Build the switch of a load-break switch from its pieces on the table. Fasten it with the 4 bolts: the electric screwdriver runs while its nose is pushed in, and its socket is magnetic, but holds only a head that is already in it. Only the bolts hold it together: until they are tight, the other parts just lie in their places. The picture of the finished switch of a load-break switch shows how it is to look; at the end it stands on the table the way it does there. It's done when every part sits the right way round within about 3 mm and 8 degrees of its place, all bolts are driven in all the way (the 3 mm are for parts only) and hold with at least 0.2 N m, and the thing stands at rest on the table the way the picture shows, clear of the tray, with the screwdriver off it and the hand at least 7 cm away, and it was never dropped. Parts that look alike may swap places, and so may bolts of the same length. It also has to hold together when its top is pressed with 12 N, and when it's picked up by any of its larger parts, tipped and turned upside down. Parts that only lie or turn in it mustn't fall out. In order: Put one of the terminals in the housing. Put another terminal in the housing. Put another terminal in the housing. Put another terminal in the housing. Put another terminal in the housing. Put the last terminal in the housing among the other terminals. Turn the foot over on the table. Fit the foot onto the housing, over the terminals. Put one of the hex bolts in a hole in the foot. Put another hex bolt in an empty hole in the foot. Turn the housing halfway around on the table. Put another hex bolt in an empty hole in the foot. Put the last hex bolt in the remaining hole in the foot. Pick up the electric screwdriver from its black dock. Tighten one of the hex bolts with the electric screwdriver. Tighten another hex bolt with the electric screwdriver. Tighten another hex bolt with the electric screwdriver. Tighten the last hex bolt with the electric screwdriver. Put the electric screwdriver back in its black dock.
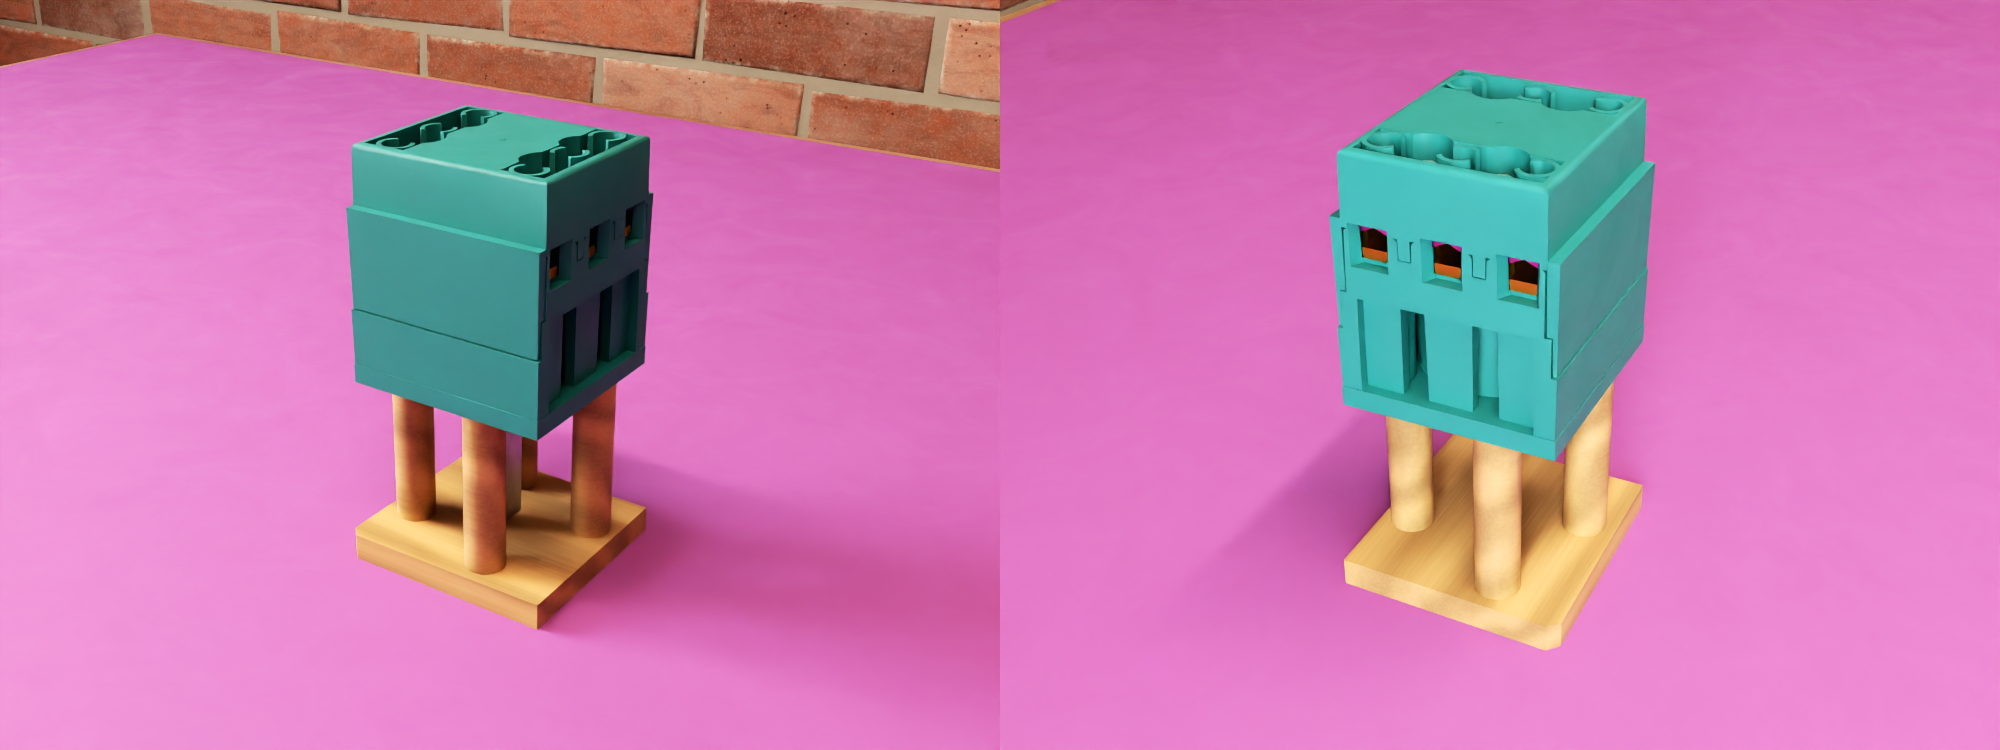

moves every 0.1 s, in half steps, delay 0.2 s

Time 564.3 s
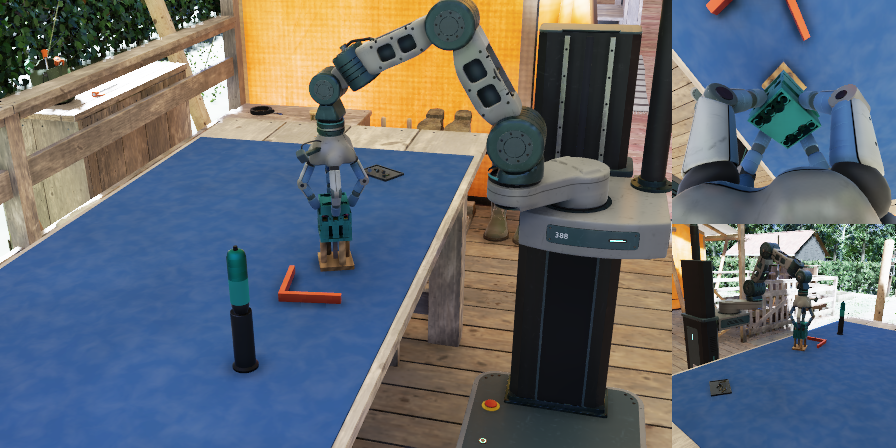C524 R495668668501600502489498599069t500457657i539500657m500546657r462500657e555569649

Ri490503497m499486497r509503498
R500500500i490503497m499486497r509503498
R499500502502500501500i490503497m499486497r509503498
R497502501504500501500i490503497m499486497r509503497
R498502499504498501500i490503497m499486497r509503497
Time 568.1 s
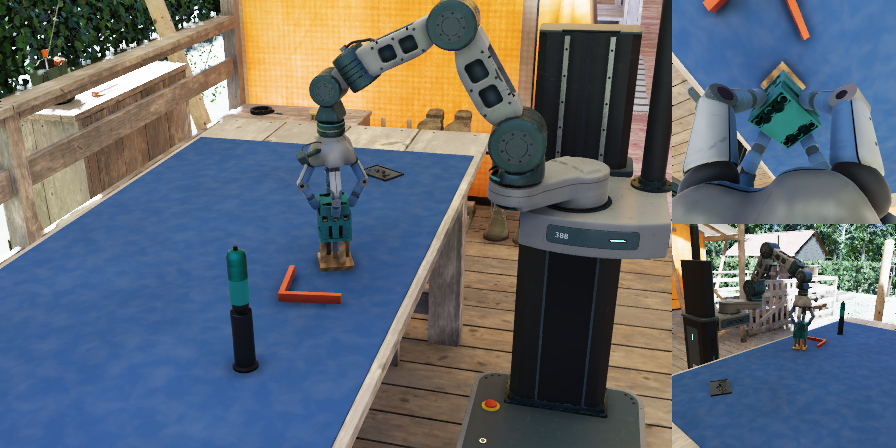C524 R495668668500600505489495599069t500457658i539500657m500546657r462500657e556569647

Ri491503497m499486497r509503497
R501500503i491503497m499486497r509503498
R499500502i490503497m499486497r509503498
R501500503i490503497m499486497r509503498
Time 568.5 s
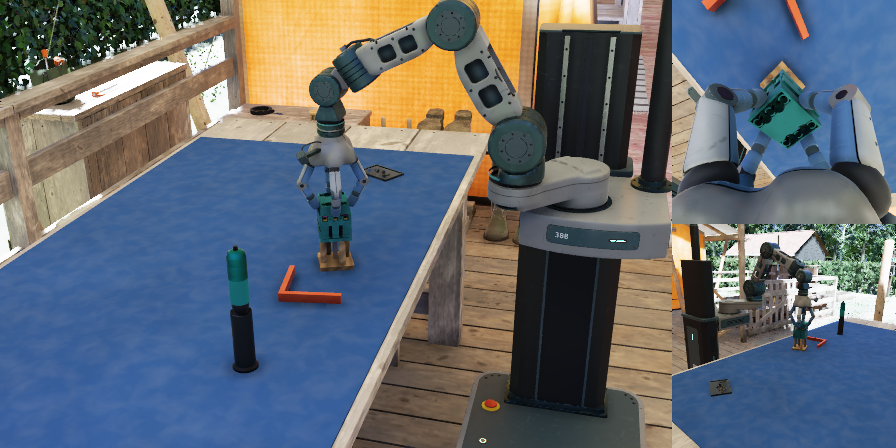C524 R495668668500600505489495599069t500457658i539500657m500546657r462500657e556569647

R501502503i490503498m499486497r509503498
R499502502i490503497m499486497r509503497
Ri490503497m499486497r509503497
Ri490503497m499486497r509503497
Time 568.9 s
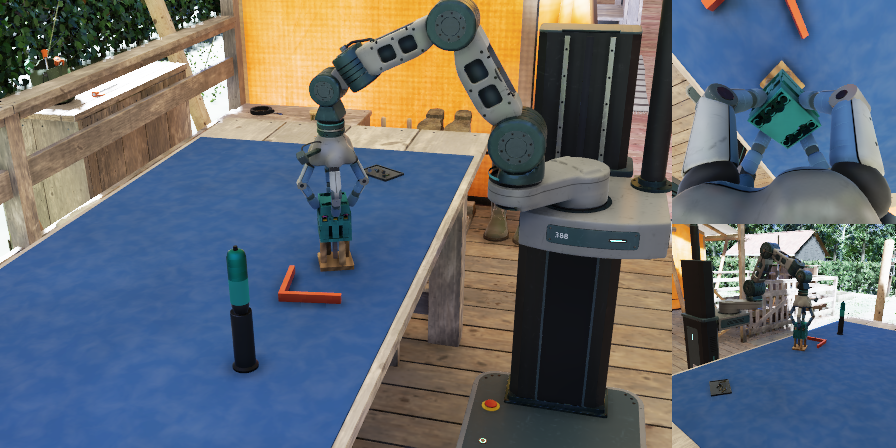C524 R495668668500600505489495599069t500457658i539500657m500546657r462500657e556569648

R502500501i491503497m499486497r509503498
R502502501i491503497m499486497r509503498
R500502500t500508498i490503497m499486497r509503498
Ri490503497m499486497r509503497
Ri490503497m499486497r509503497
Ri491503497m499486497r509503497
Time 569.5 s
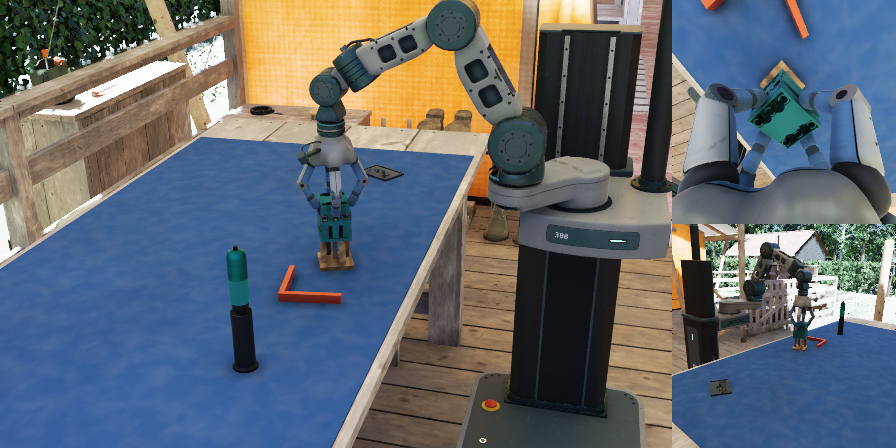C524 R495668668500600505489495599069t500457658i539500657m500546657r462500657e556569648

Ri491503497m499486497r509503497
Ri491503498m499486497r509503498
Ri491503498m499486497r509504498
Ri491503498m499486497r509504498e498506492
R498502499i490503497m499486497r509504497
R498502499501502498500i490503497m499486497r509504497
R498502499i490503497m499486497r509504497
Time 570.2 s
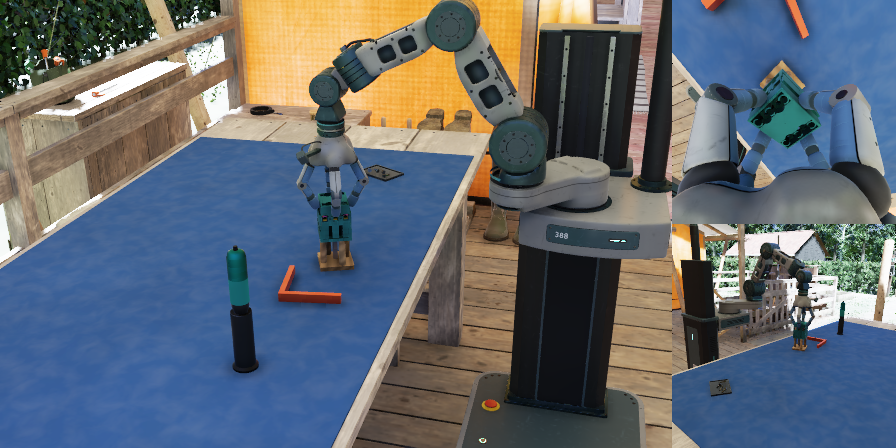C524 R495668668500600505489495599069t500457658i539500657m500546657r462500657e556569647

R499500497501500498500i491503497m499486497r509504497
Ri491503498m499486497r509504498
R499502497i491503498m499486497r509504498
R499502497i491503498m499486497r509504498
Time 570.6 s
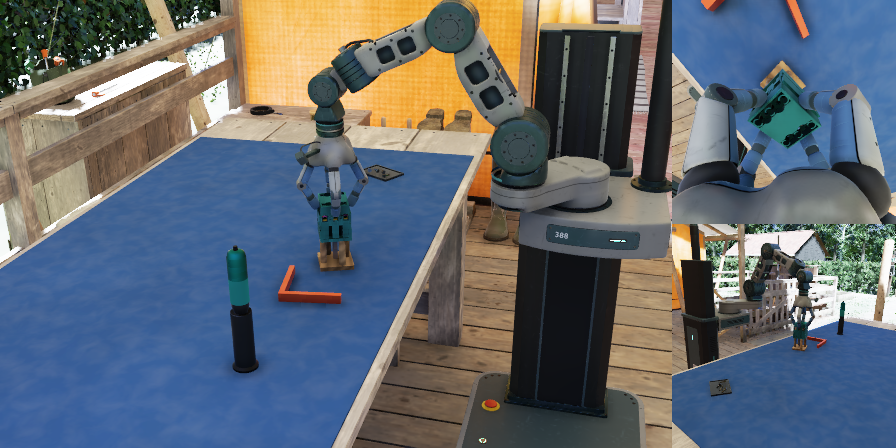C524 R495668668501600505489495599069t500457658i539500657m500546657r462500657e555570646

Ri491503497m499486497r509504497
R501502496i491503497m499486497r509504497
Ri491503497m499486497r509504497
Ri491503498m499486497r509504497
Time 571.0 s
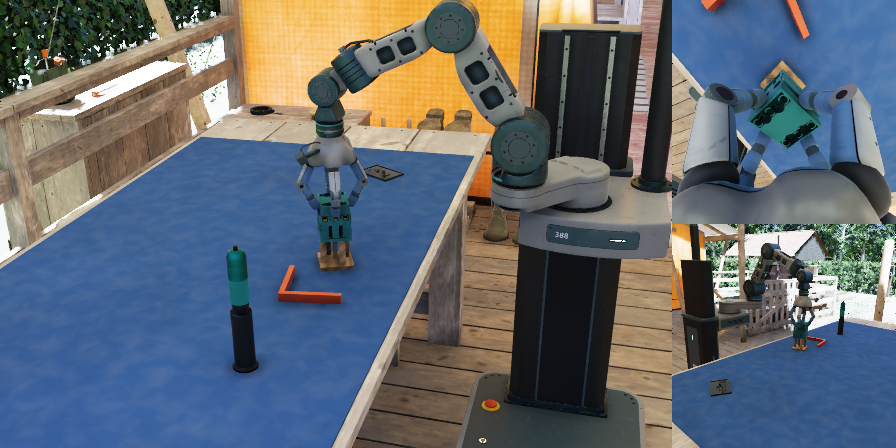C524 R495668668501600506489495599069t500457658i539500657m500546657r462500657e555570646

Ri491503498m499486497r509504498
R501500496i491503498m499486497r509504498
Ri491503498m499486497r509504498
R499502497i491503497m499486497r509504497
Ri491503497m499486497r509504497
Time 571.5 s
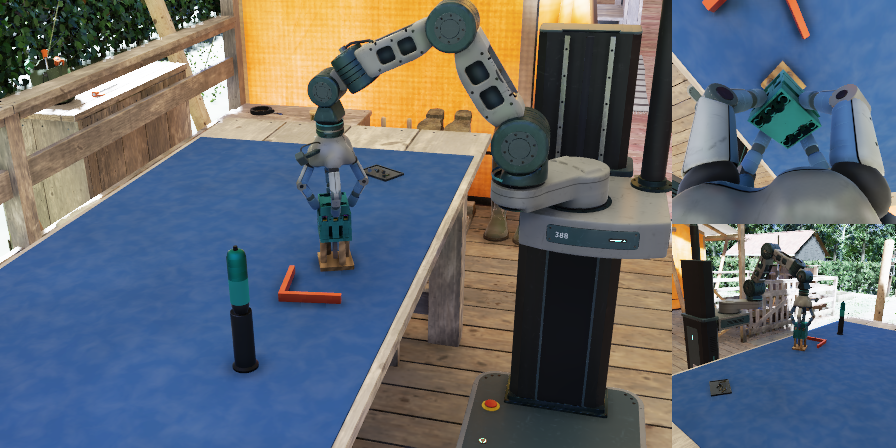C524 R495668667501600506489495599069t500457658i539500657m500546657r462500657e555570646

R500502500i491503497m499486497r509504497
Ri491503498m499486497r509504497
R500502500i491503498m499486497r509504497
Ri491503498m499486497r509504497
Ri491503498m499486497r509504498
Ri491503498m499486497r509504498
Ri491503498m499486497r509504498
Ri491504497m499486497r509504497
Ri491504497m499486497r509504497
Ri491504497m499486497r509504497
Ri491504498m499486497r509504498
R498502499i491504498m499486497r509504498
Ri491504498m499486497r509504498
R502502501i491504498m499486497r509504497
R501500503i491504498m499486497r510504497
R499500502i491504498m499486497r510504497
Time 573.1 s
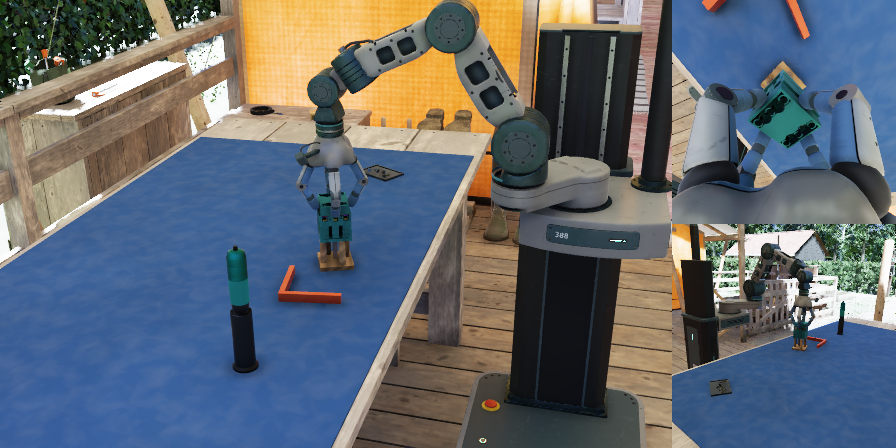C524 R495668668501600506489495599069t500457658i539500657m500546657r462500657e555570646

R499502502i491504497m499486497r509504497
R501502503i491504497m499486497r509504497
R501500503i491504497m499486497r509504497
R498500503i491504498m499486497r509504498
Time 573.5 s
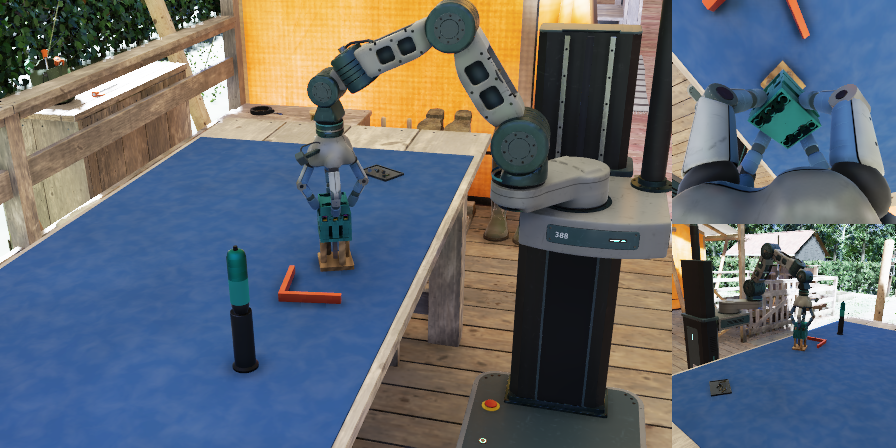C524 R495668668501600505489495599069t500457658i539500657m500546657r462500657e555570646

Ri491504498m499486497r509504498
R501500503i491504498m499486497r509504498
R501500503500500500500i491504498m499486497r510504497
R499502502i491504498m499486497r509504497
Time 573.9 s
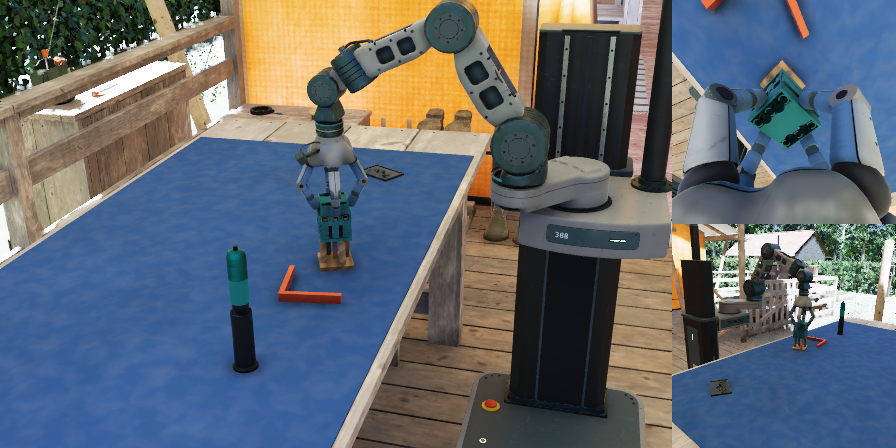C524 R495668668501600505489495599069t500457658i539500657m500546657r462500657e555570646

Ri491504497m499486497r509504497
R502500501i491504497m499486497r509504497
Ri491504497m499486497r509504497
R500502500i491504498m499486497r509504498
Ri491504498m499486497r509504498
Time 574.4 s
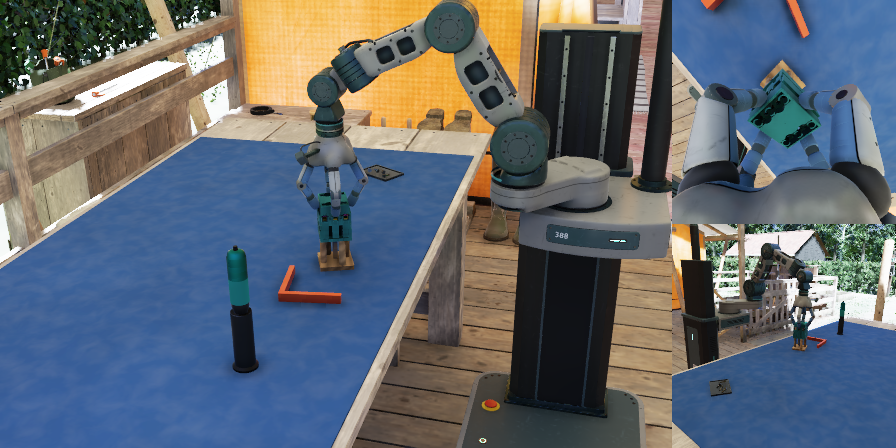C524 R495668668501600505489495599069t500457658i539500657m500546657r462500657e555570647

Ri491504498m499486497r509504498
Ri491504498m499486497r509504497
Ri491504498m499486497r509504497
Ri491504498m499486497r509504497
Ri491504498m499486497r509504498
Ri491504498m499486497r509504498
Ri491504498m499486497r509504498
R501502498501500503500i491504497m499486497r509504497
R501502498499500504500i491504497m499486497r509504497
R501500498i491504497m499486497r509504497
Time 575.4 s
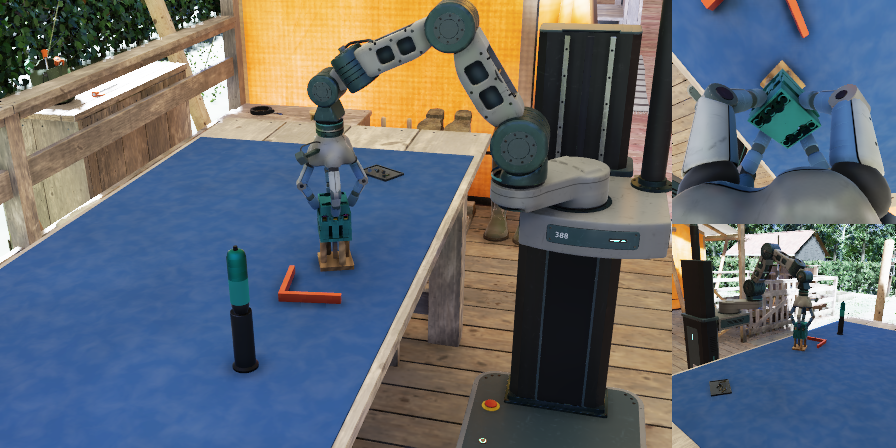C524 R495668668501600505489495599069t500457658i539500657m500546657r462500657e555570647

R502500497i491504498m499486497r509504498
R501502496i491504498m499486497r509504498
Ri491504498m499486497r509504498
Ri491504497m499486497r509504497
